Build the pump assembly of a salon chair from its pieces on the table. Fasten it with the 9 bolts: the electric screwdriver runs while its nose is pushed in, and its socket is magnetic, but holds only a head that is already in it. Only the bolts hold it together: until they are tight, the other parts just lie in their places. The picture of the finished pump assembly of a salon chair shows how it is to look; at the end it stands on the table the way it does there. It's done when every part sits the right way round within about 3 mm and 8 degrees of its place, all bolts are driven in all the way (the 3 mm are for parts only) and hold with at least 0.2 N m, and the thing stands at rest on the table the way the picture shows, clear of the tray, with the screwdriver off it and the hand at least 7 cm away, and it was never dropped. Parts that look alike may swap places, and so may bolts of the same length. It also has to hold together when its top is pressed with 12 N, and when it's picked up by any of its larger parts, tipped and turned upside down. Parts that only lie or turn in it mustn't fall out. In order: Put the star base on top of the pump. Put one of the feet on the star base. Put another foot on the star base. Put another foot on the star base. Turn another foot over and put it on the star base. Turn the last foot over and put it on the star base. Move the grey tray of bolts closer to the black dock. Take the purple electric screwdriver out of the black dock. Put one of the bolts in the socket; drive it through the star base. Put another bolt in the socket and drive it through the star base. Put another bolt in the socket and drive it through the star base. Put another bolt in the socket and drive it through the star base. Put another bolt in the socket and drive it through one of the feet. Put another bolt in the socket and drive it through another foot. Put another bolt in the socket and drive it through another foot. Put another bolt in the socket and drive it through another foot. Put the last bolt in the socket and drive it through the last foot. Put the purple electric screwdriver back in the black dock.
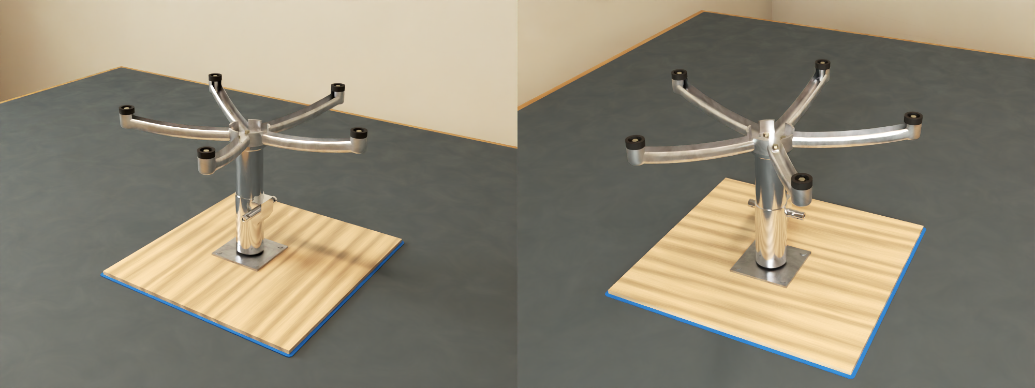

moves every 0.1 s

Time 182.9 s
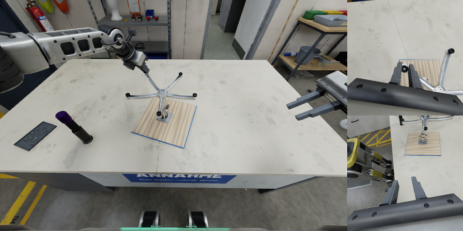C550 R596572314429571500499500600034e636533242 L472582391529582549586500450017e421528301 E500550

L503507503
L501506501
L500505500500499500515
hold
hold
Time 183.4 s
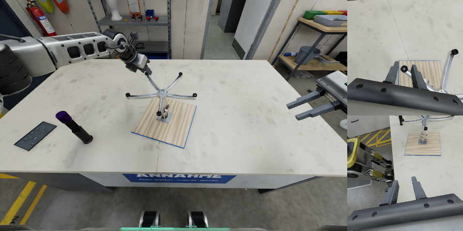C550 R596572314429571500499500600034e636533242 L472585392529582550587500450032e423530302 E500550

hold
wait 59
L500496500
L499486500
L499478500
L500476500
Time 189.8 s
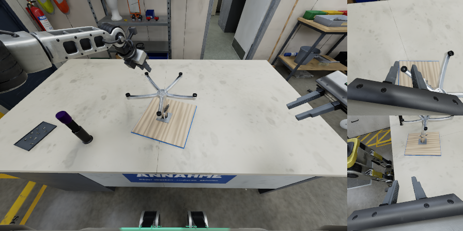C550 R596572314429571500499500600034e636533242 L472580392529582550587500450032e422527301 E500550

L500479500
L500485500
L500491500
hold
hold
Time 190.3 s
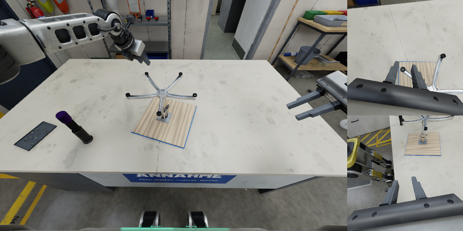C550 R596572314429571500499500600034e636533242 L472573392529582550587500450032e422524301 E500550

hold
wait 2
R500497500 L500496500
R500490500e500489500 L500489500e500490500
R500482500e500481500 L500482500e500482500
R500480500e500479500 L500481500e500480500
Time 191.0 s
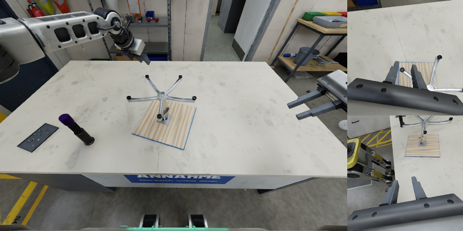C550 R596571314429571500499500600034e636534242 L472572392529582550587500450032e422525301 E500550

R500485500e500484500 L500485500
R500493500 L500492500
hold
hold
hold
R500499500
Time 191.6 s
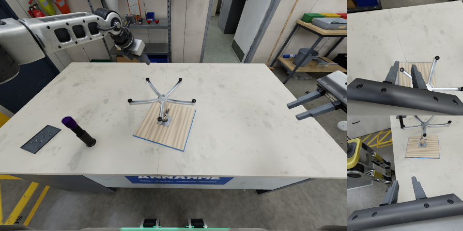C550 R596571314429571500499500600034e636533242 L472572392529582550587500450032e422524301 E500550

hold
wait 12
R499500501 L499500500 B500500503
R498500503500499500500 L496500499 B499500509
R495500505500498500500 L490500498500498500500 B499500516
R491500507500498500500 L485500497500497500500 B499500522
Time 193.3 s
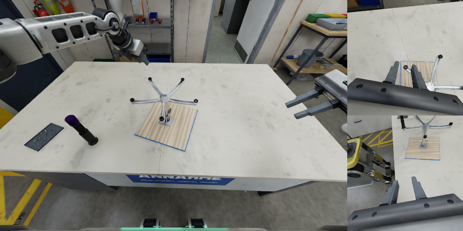C550 R595571315429571499498500600034e636535244 L470572391528582550587500452032e420524301 E500550

R490500509500497500500 L482500497500497500500 B498500529
R490500509500497500500 L482500496500497500500 B498500536
R490499508500497500500 L482500495500497500500 B498500542
R490500508500497500500 L484500496500498500500 B497500547
R491501508500498500500 L485501496500498500500 B496500552
